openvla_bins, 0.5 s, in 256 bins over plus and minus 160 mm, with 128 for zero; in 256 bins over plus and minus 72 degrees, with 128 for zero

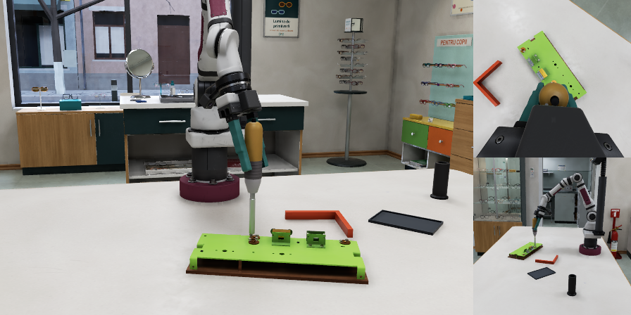R 34 11 935, 25 96 -8, -73 13 -67, 34. Camera 385, 1 -98 -20

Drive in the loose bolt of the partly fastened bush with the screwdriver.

127 131 132 128 128 128 4
